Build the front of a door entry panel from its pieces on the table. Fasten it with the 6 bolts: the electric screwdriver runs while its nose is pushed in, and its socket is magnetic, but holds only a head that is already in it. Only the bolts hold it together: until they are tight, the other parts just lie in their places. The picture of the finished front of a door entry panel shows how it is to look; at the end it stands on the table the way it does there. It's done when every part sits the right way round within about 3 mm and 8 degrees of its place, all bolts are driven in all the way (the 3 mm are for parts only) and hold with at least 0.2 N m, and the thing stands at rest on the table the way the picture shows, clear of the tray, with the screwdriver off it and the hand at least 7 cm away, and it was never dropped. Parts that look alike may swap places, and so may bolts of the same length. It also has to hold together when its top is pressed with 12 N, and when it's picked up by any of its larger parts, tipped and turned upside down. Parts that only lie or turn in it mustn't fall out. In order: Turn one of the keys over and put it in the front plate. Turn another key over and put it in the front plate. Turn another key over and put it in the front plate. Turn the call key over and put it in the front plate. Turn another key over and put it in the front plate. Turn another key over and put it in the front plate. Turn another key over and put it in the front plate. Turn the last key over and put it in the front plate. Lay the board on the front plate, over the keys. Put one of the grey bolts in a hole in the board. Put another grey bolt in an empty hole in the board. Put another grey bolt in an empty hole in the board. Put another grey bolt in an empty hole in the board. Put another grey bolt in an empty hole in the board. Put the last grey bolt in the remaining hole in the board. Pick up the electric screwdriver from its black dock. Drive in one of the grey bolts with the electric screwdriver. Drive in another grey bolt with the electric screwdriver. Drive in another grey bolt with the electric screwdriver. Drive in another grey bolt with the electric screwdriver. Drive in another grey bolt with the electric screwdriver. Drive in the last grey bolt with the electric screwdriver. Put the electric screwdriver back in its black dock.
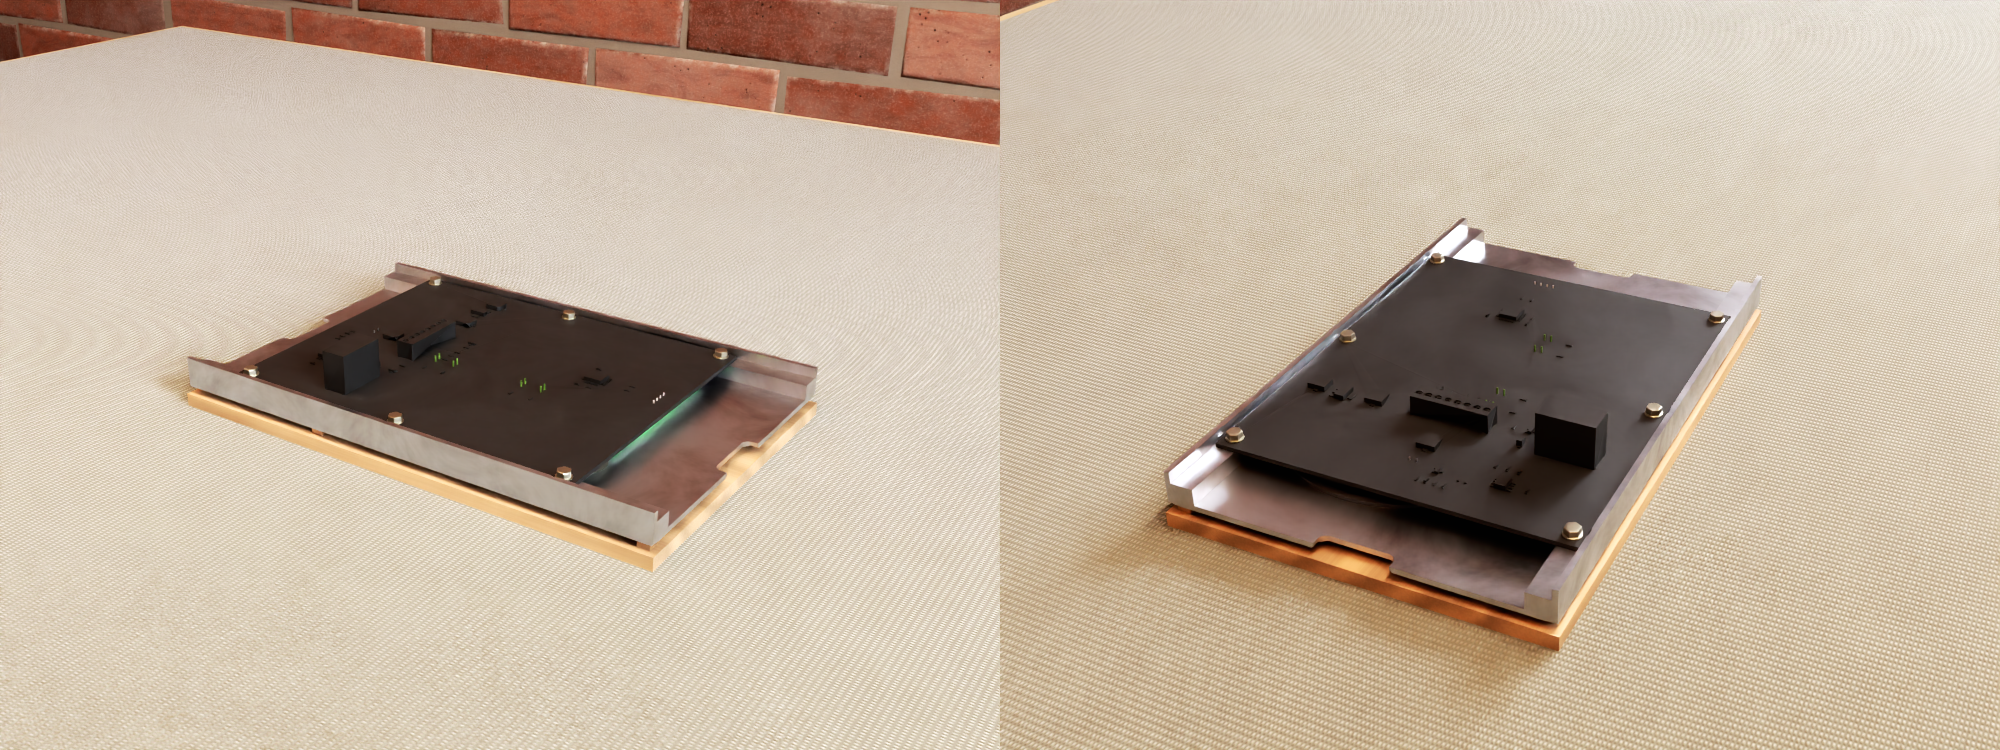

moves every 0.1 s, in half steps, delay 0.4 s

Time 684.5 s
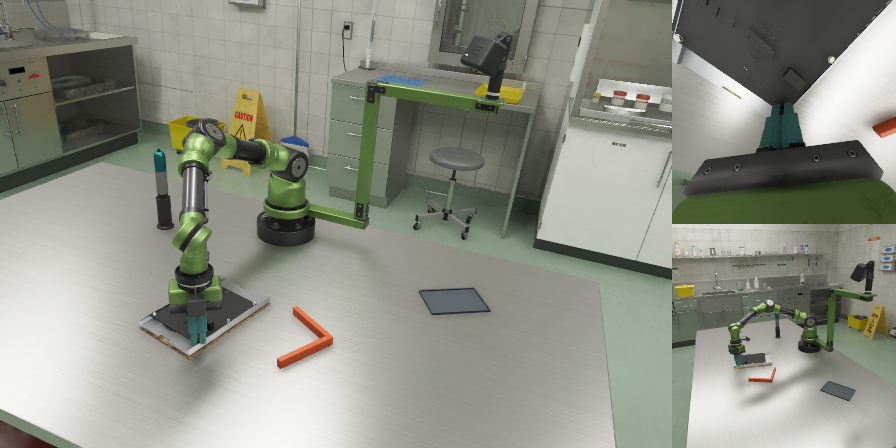C527 R446669452500600500597500526004e435591526

hold
hold
hold
hold
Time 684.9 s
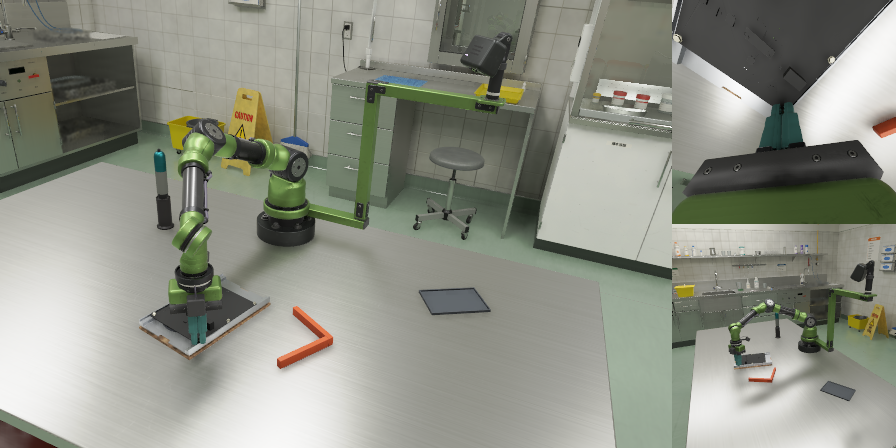C527 R446669452500600499597500526004e435591526

hold
hold
hold
R502502501
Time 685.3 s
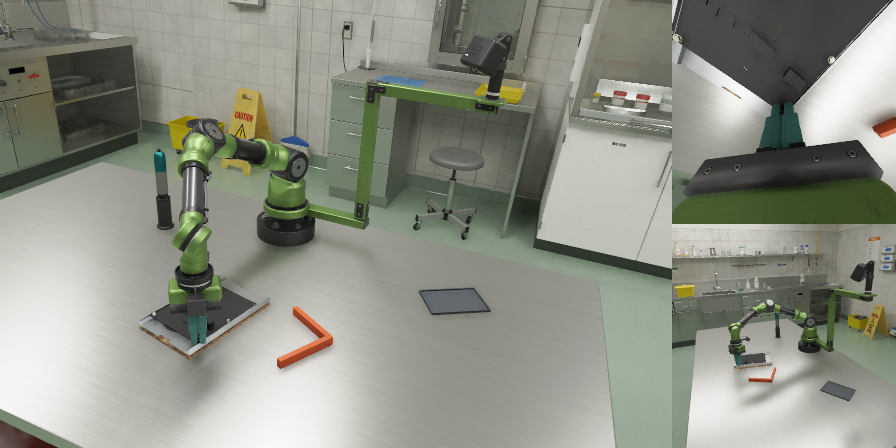C527 R446669452500600500597500526004e435591526

hold
hold
R501502502
hold
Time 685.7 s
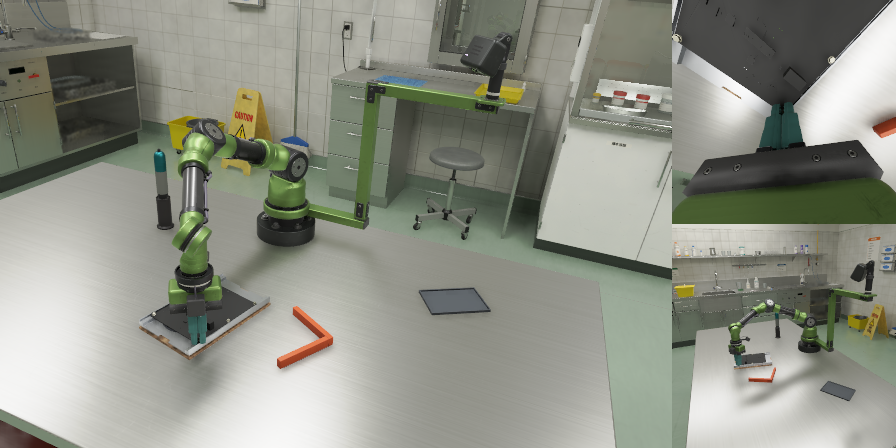C527 R446669452500600500597500526004e435591526

R499502502
hold
R498502499
hold
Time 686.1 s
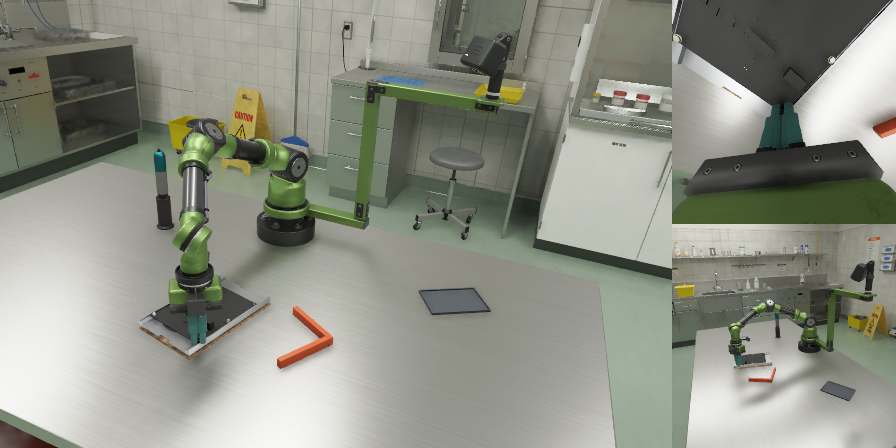C527 R446669452500600499597500526004e435591526

R501502498
hold
R502502499
hold
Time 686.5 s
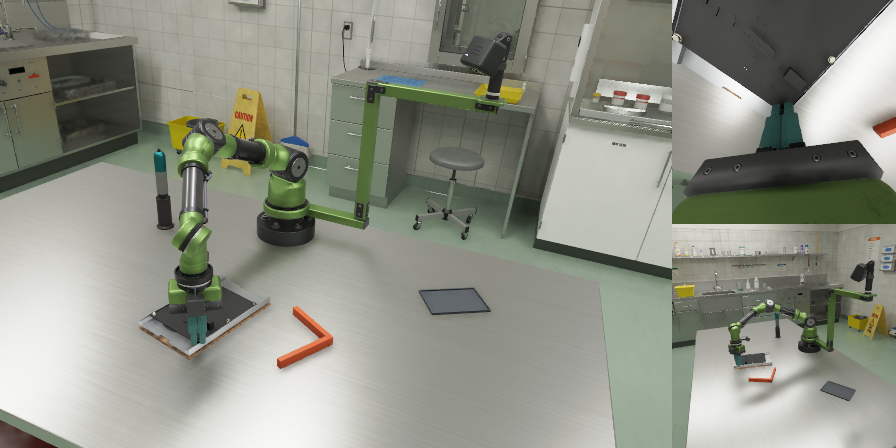C527 R445669452500600500597500526004e435591526

R504502501
hold
R502502501
hold
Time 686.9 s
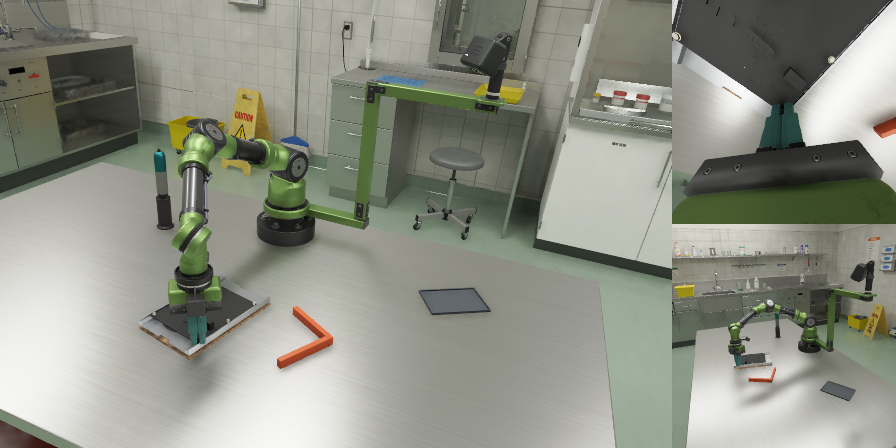C527 R445669452500600500597500526004e435591526

hold
R502502501500500500515
R502502501500500500509
hold
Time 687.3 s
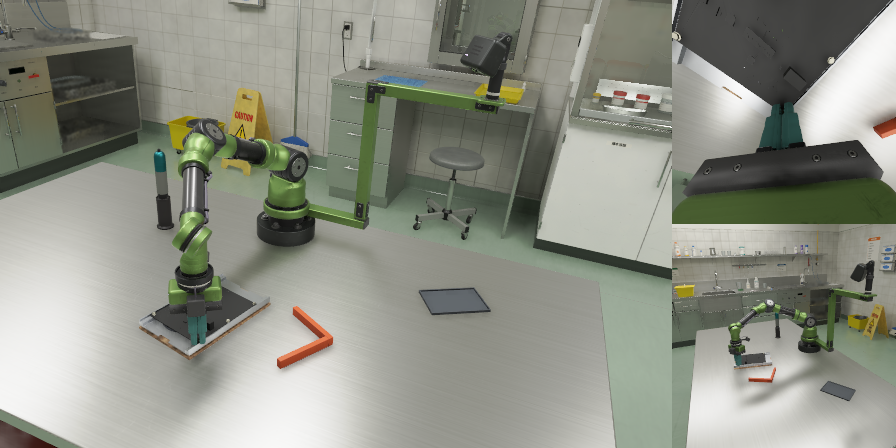C527 R445669452500600500597500526004e435591526

hold
hold
hold
R500496500
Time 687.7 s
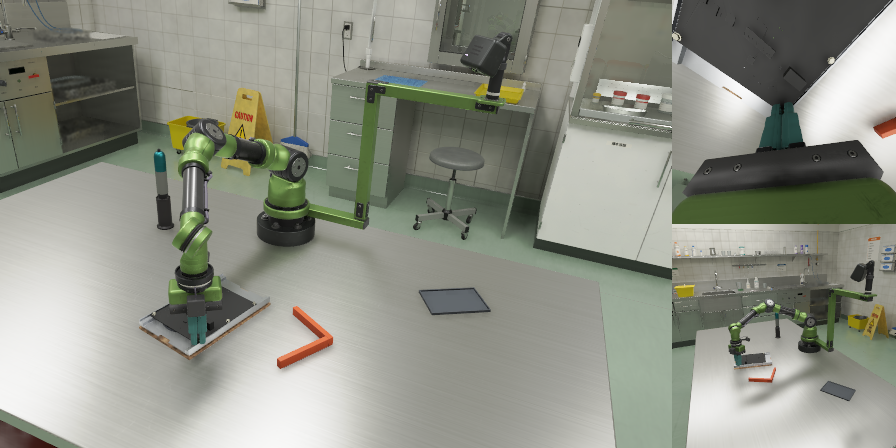C527 R445669452500600500597500526007e435591526

R500494500
R501490498
R501484498
R500480500
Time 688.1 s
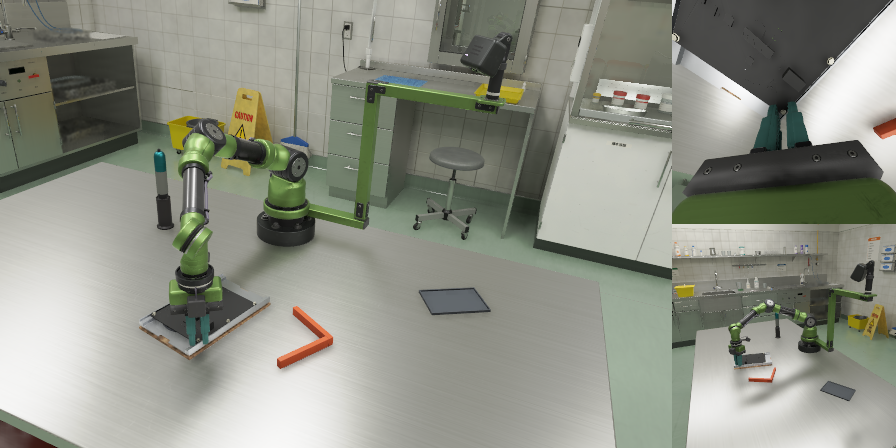C527 R446669452500600500597500526013e435591526

R498482499
R498488499
hold
hold
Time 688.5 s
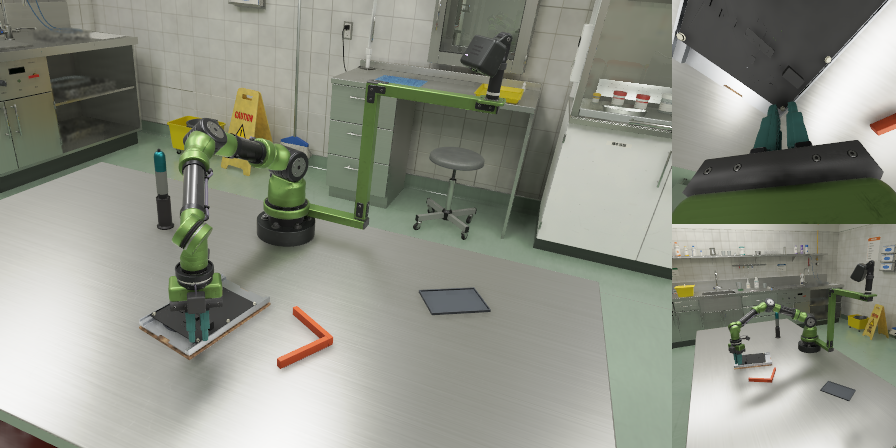C527 R446666452500600500597500526013e436589527

hold
hold
hold
hold
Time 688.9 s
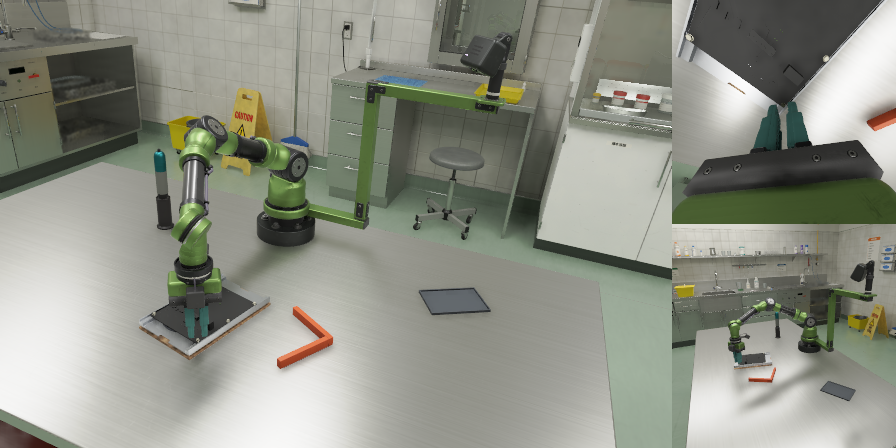C527 R445665452500600500597500526013e436589527

hold
hold
hold
hold
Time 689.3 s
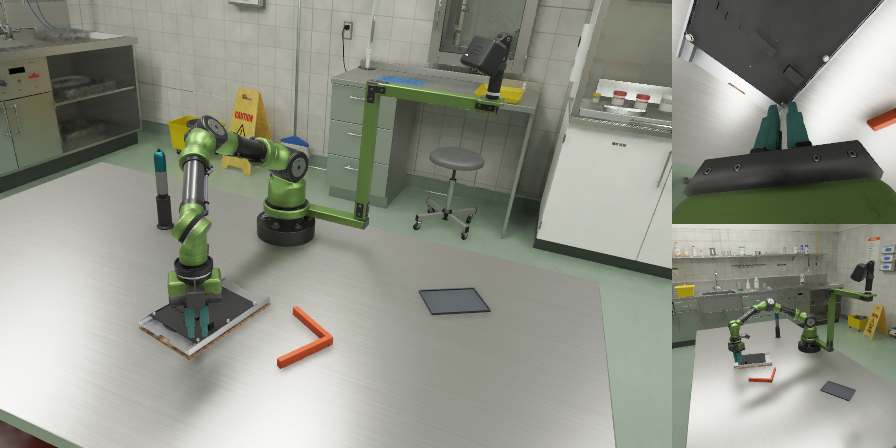C527 R445665452500600500597500526013e436589527

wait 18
R501496504
R501490513
R495484532501504498500
R492482552501506498500e473468545
R492484568502506501500
R494486581502506501500
R495490588500508500500e474456572
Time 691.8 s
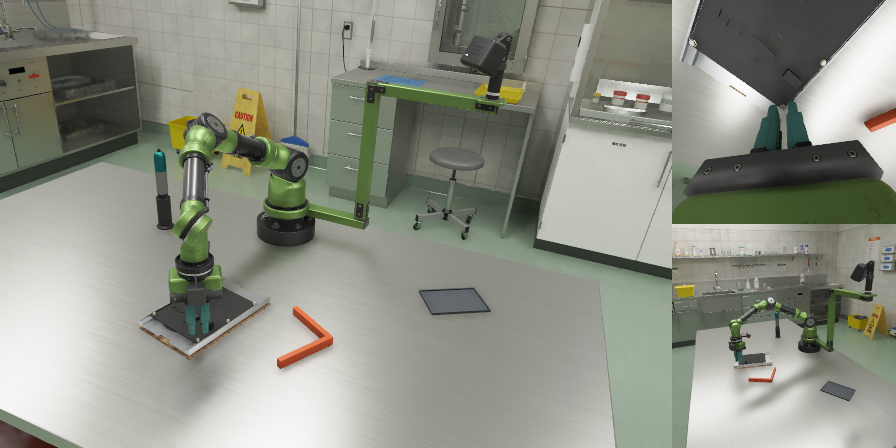C527 R445663455501600500597499525013e434586530

R495494588500508500500
R493500587500508500500
R492504589502508499500
R493508587502508499500e490474566
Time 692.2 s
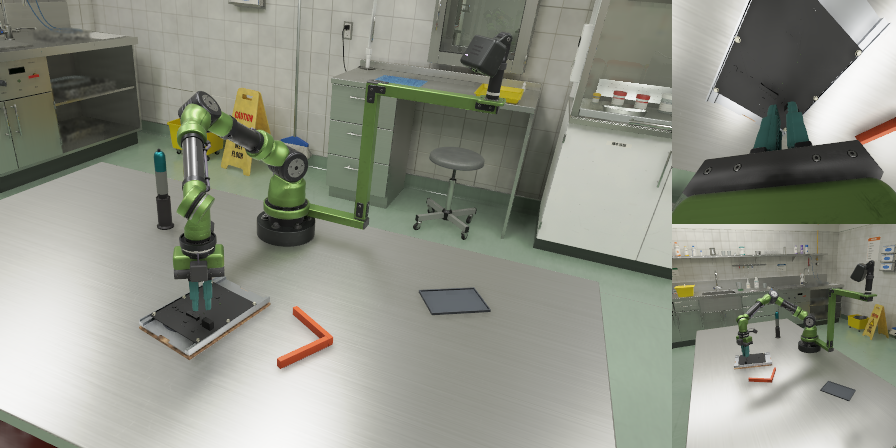C527 R444660472500600500598500520013e429576544

R493512585500508500500
R493516573500506500500
R495518557502506499500e514476533
R497516534
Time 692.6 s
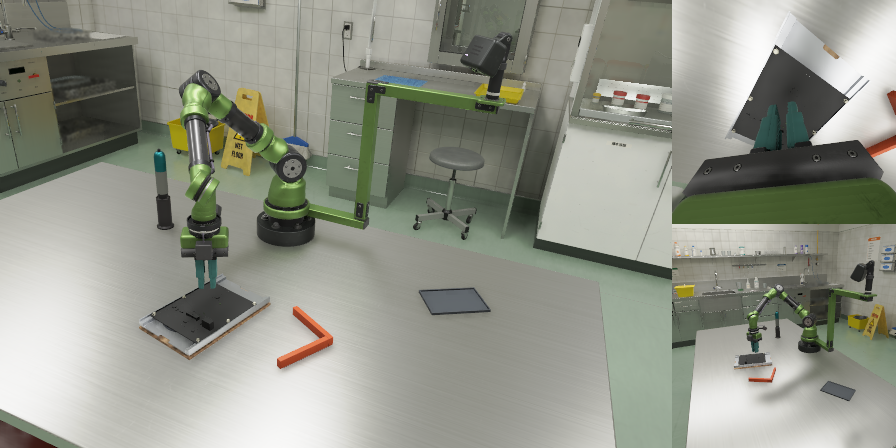C527 R442660491500600500599500514013e426568559

R498512516e514488502
R498508506
hold
R500500500500500500500
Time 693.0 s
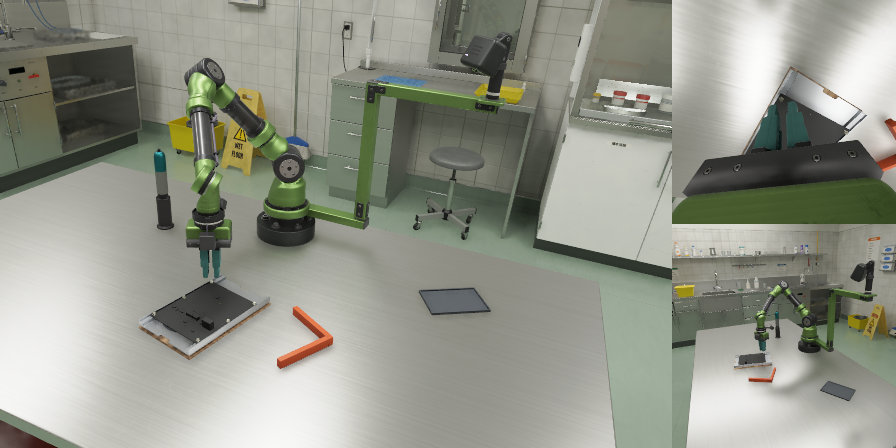C527 R441664504501600500600499509013e428564568

hold
hold
hold
hold
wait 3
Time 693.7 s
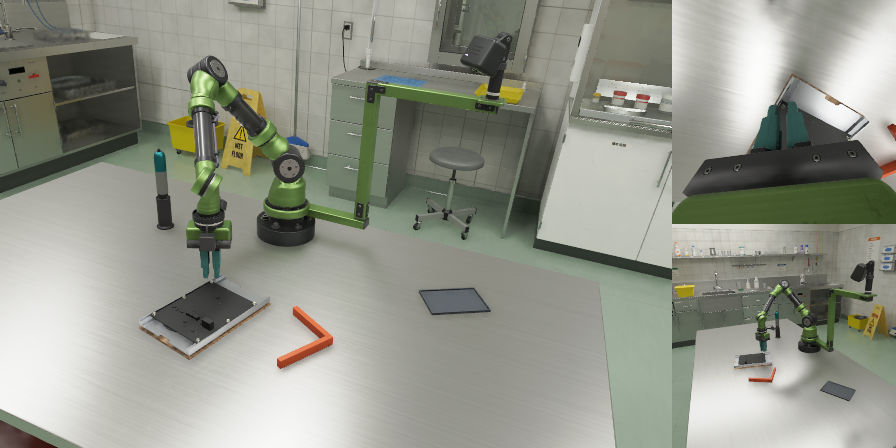C527 R441665505501600500600499509013e429563567

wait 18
R500502500500514500500e514490495
R500502500500536500500
R500502500500556500500
R500502500500568500500
R498504501500574500500
R498504499500576500500
R500504500500576500500
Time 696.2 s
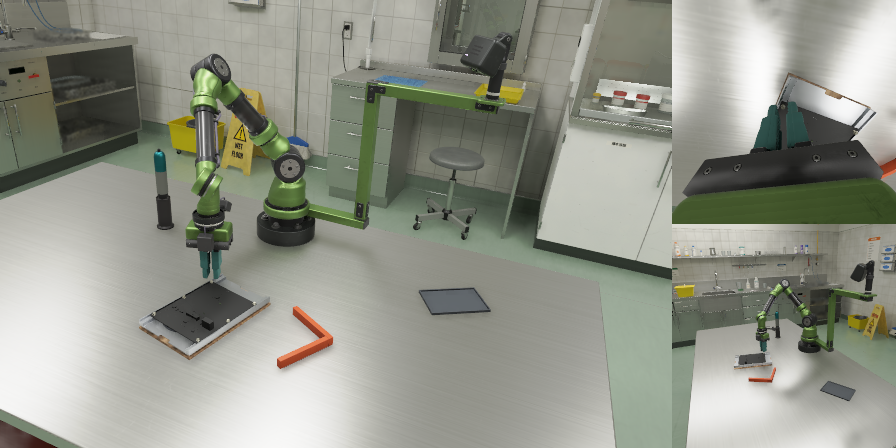C527 R441665505501600500599499485013e432561566

R500502500500576500500
R499504502500576500500
R500504500500576500500
R500504500500576500500
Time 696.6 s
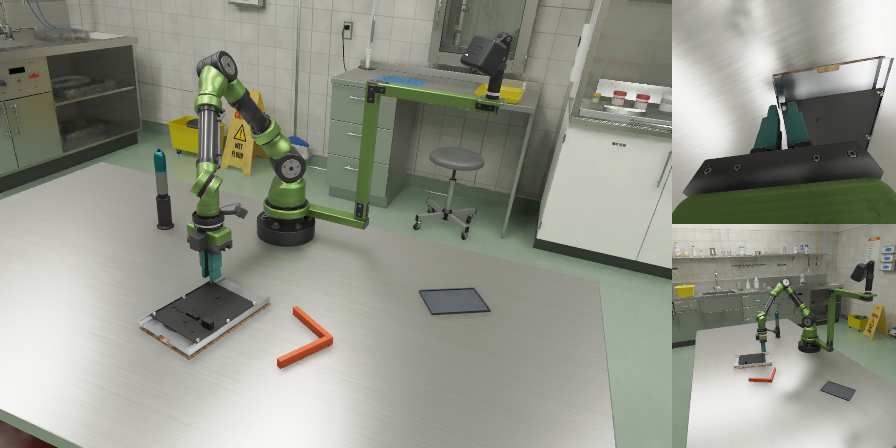C527 R441666505501600500575500434013e437558564

R498502499500576500500e512496493
R500504500500572500500
R500506500500566500500
R500506500500546500500
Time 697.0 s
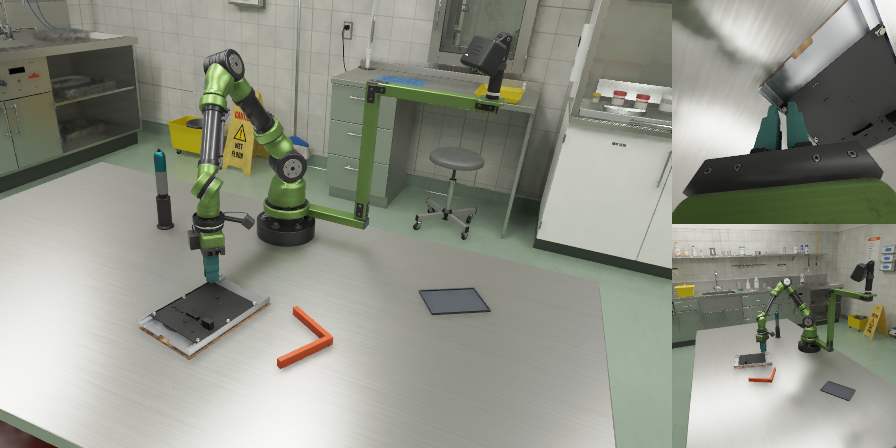C527 R441667505500600500526500403013e441556562

R500508500500520500500
R500510500
R500510500
R500506500
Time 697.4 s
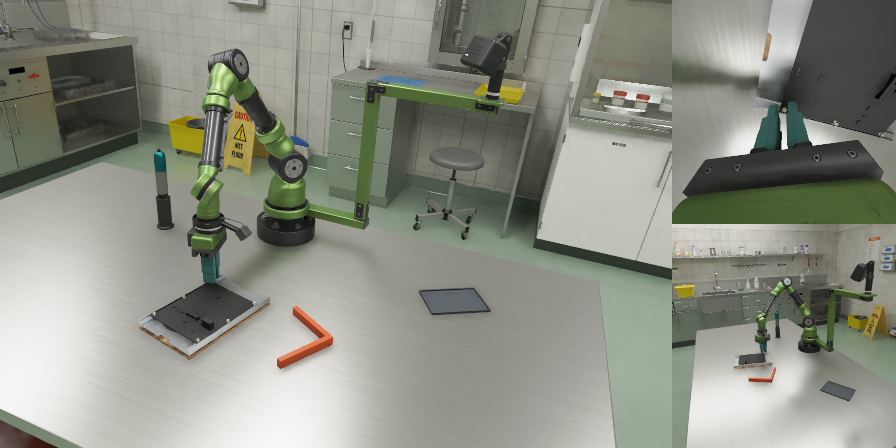C527 R440668505500600500480500402013e444556560

R500504500
hold
hold
hold
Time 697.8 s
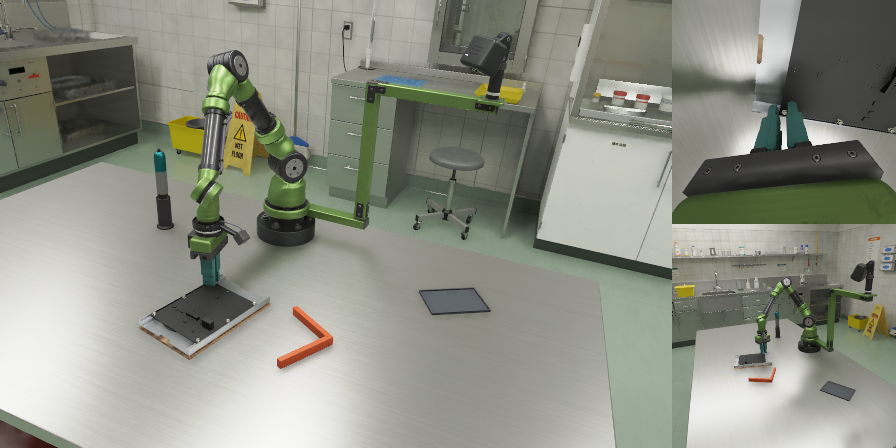C527 R440670505500600500478500403013e443556559

hold
R500502500
R500498500
R500496500
hold
hold
R500500500500500500495
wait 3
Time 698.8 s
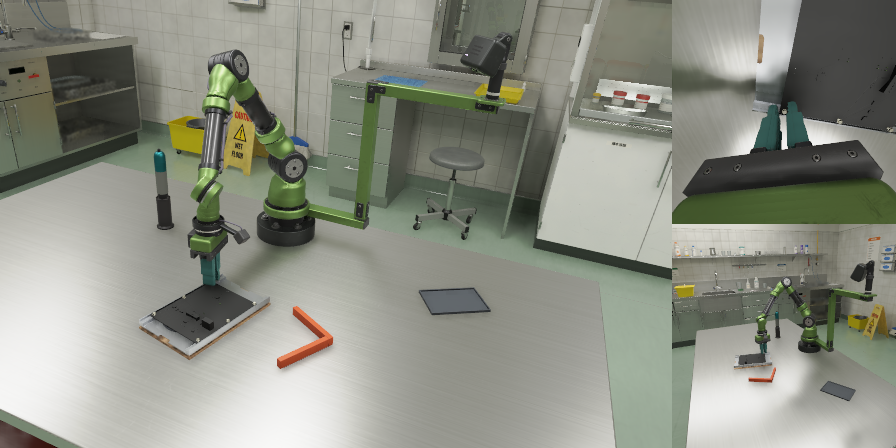C527 R440669505500600500478500402013e443556559

R500500500500500500497
hold
hold
hold
hold
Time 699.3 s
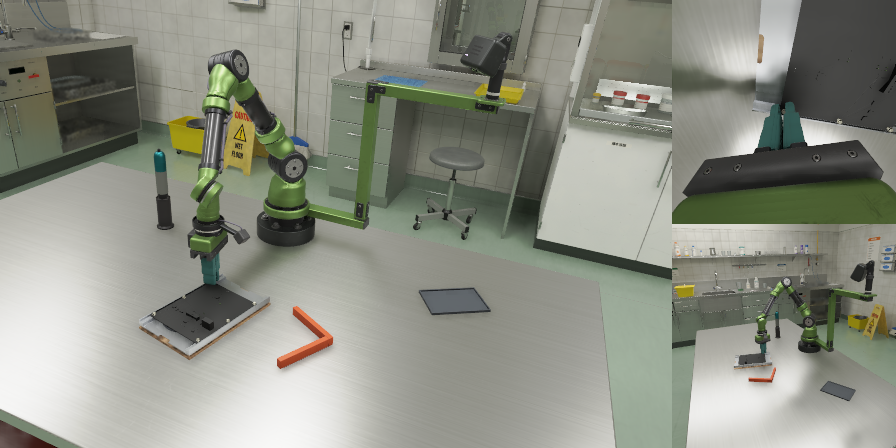C527 R440669505500600500478500402004e443556559

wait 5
R499502498
R501502498
hold
hold
R502502501
hold
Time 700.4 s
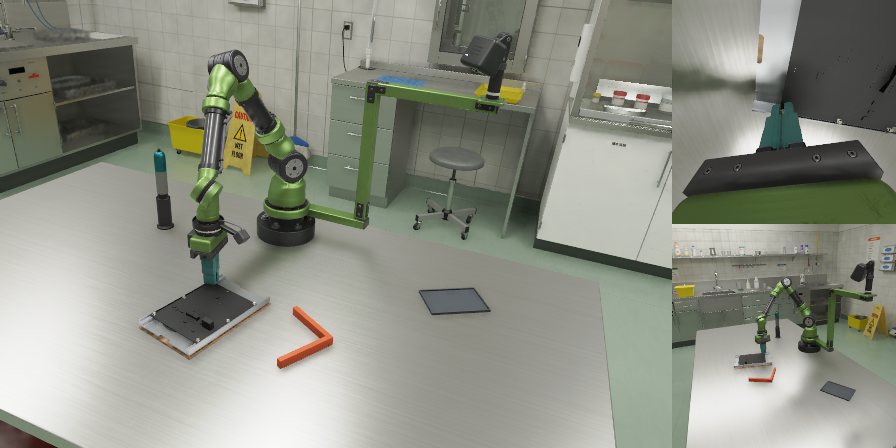C527 R440669505500600501478501403004e443556559

R501502502
R499502502
hold
R498502499
hold
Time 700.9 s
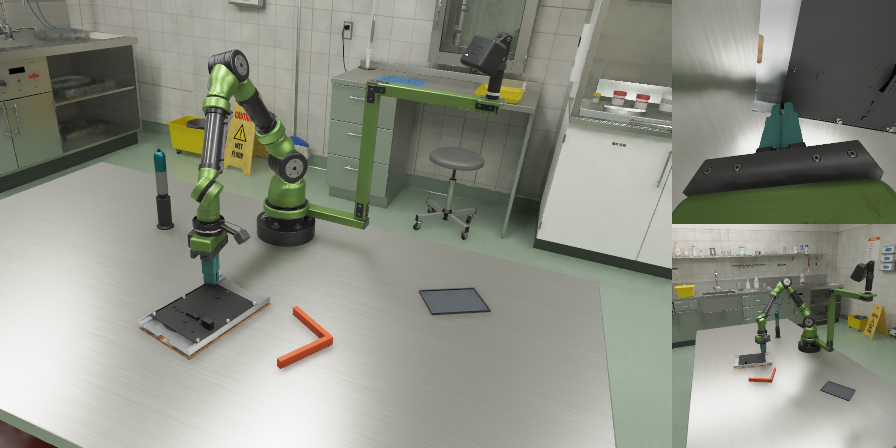C527 R440669505500600500478500402004e444556559

R499502498
hold
hold
R500502500
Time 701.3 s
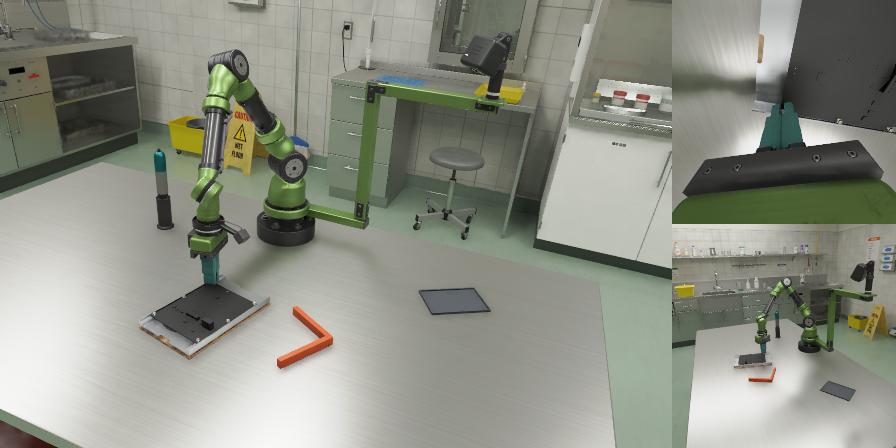C527 R440669505501600500478500402004e443556559

hold
R500502500500500500514
R500502500500500500509
hold
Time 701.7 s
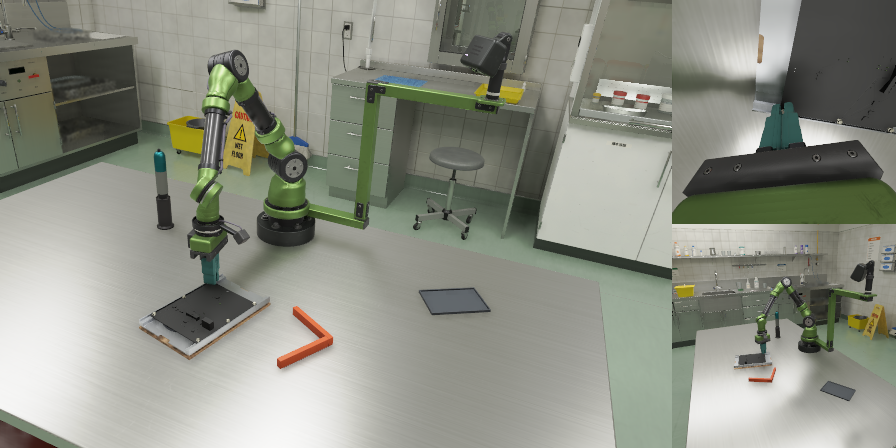C527 R440669505501600501478501403004e443556559

hold
hold
hold
hold
R500496500
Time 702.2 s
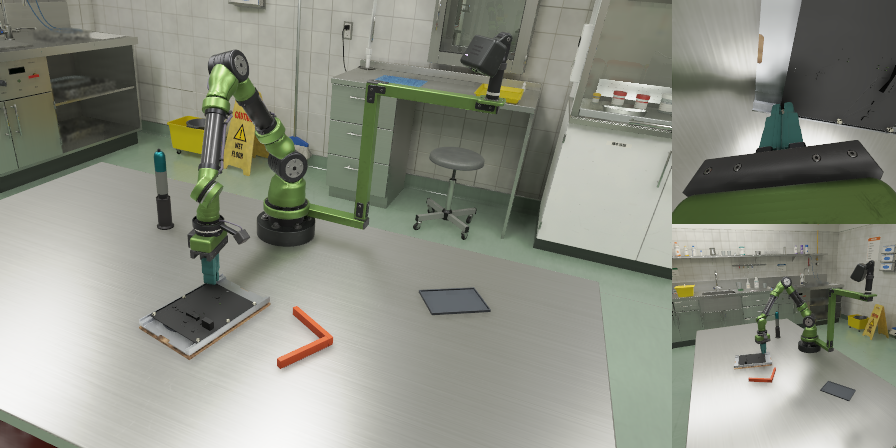C527 R440669505500600500478500403011e443556559

R500494500
R500488500
R500482500
R500482500
R500484500
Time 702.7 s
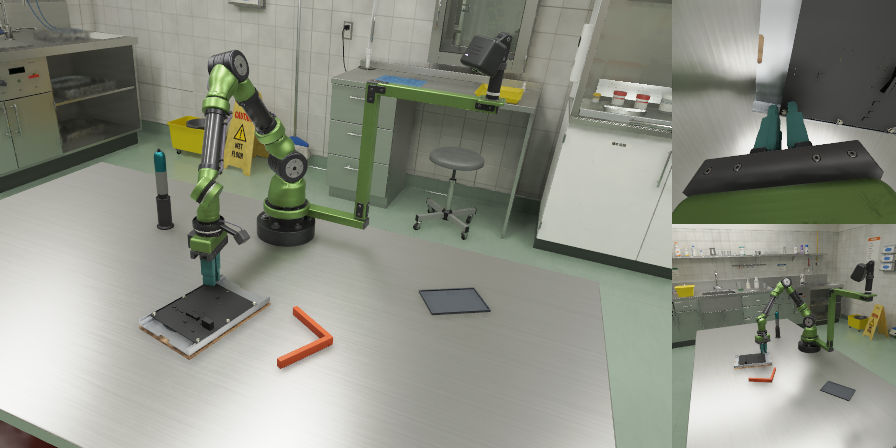C527 R440669505500600500478500402013e444556559

R500490500
hold
hold
hold
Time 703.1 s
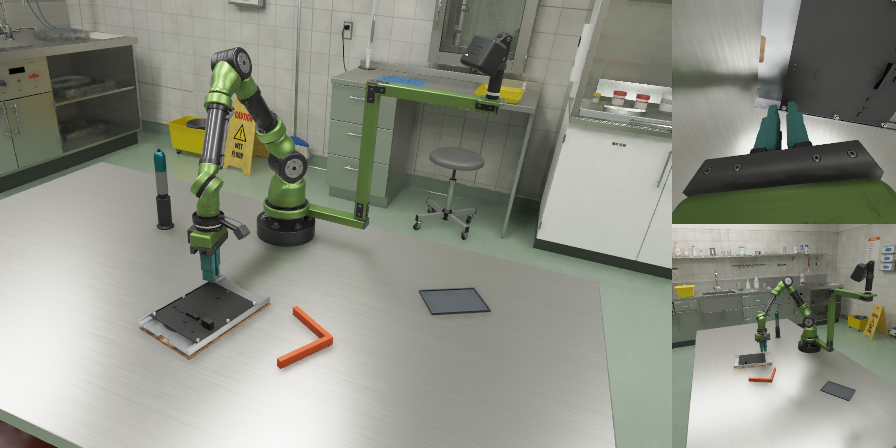C527 R440666505500600500478500402013e446554561

R500500500
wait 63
R500494500
R499482502e503494513
R494464507
R487442517
R482426528
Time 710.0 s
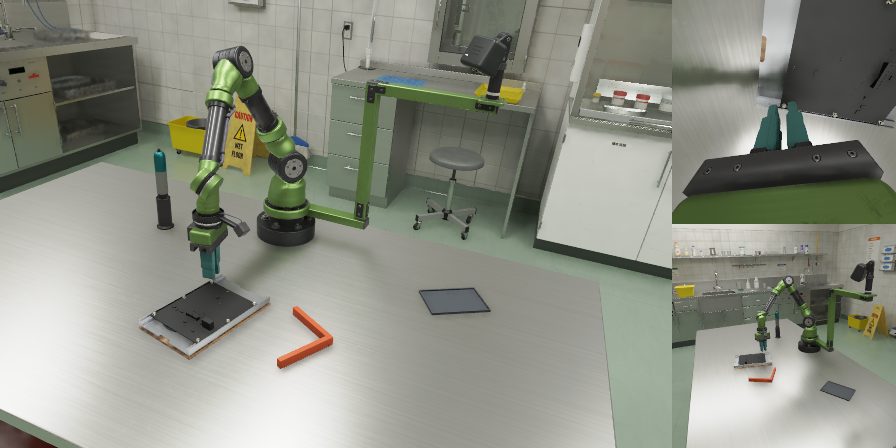C527 R441664505500600500478500402013e446554562

R475418539
R469416545e584472542
R468414547
R466414547500502500506
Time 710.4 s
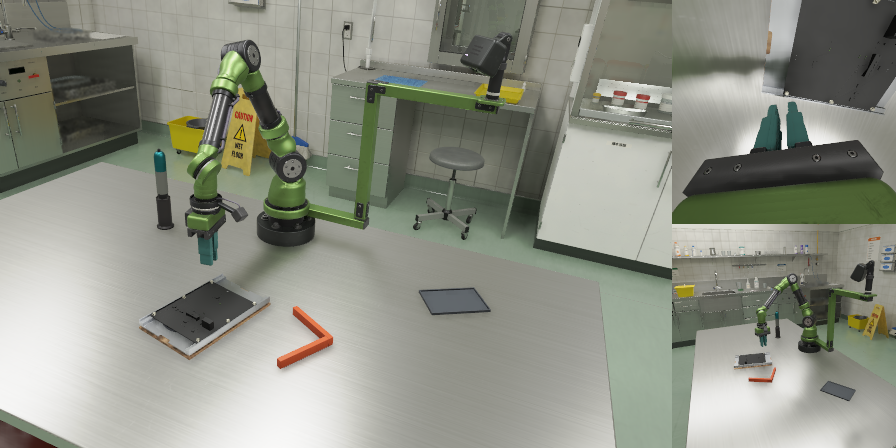C527 R438652508500600500478500403013e453549570

R460418547502506501500
R452422545502514501522
R444426545502522501500
R438430543502526501522
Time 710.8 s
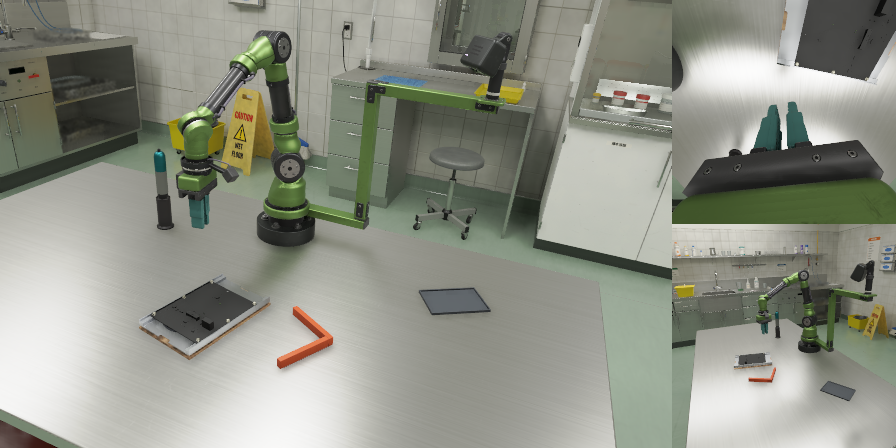C527 R431634518500600499477499403013e471544578

R434434544502530501500
R433442548502534501514
R437452557501536502500
R442466569501538502500
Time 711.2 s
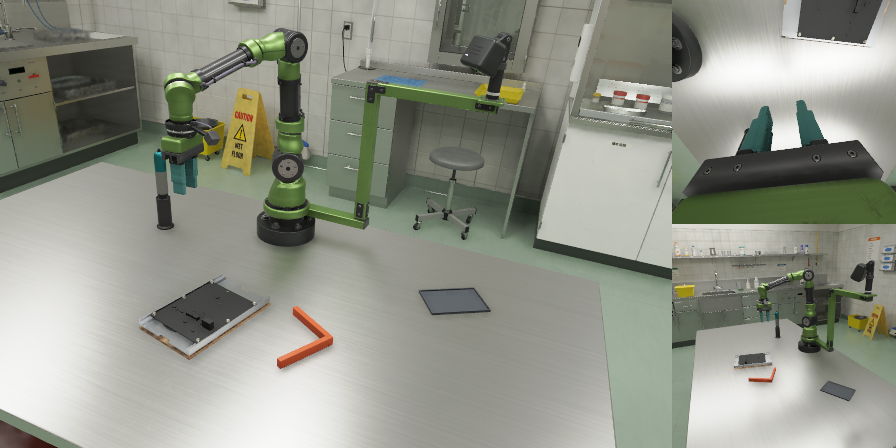C527 R419617528500600500464500407049e476544580

R447482581501542502500
R451492588503544503500
R458498592504544501500
R463500596502544501500
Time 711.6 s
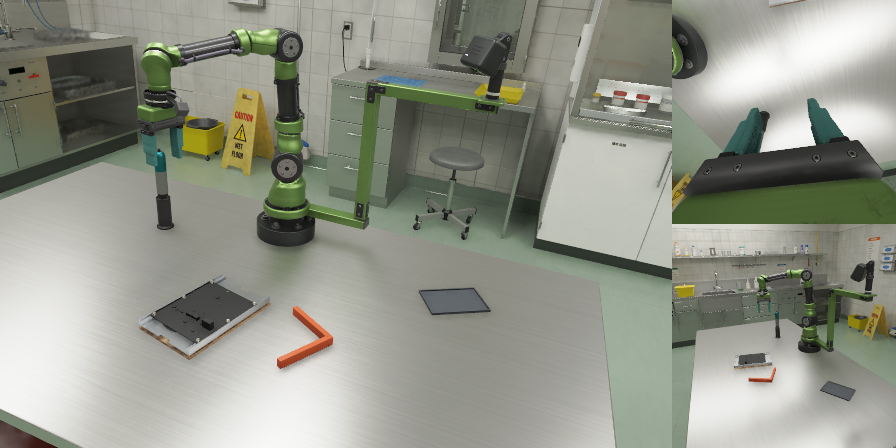C527 R406606541499600501440500420063e473544580

R469502597501546502500
R475506591503542503500
R481510578504532501500
R484514558502522501500
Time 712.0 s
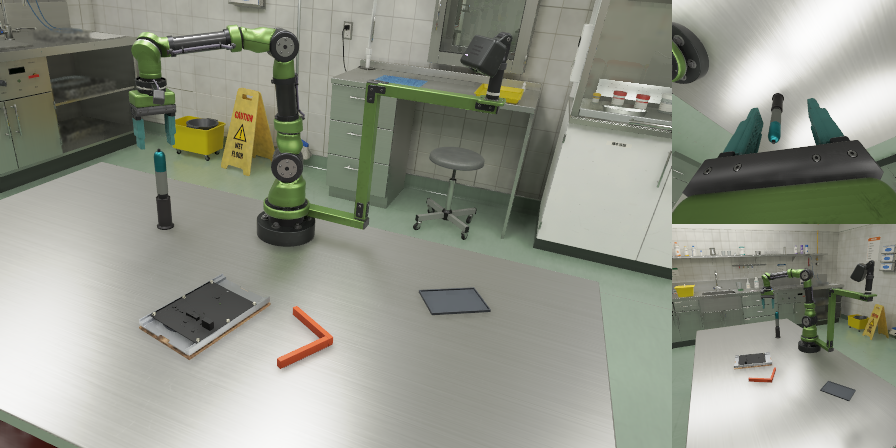C527 R396605561499600503417500445063e471544582

R489514534500512500500
R494512515
R499506504
R500502500502500501500
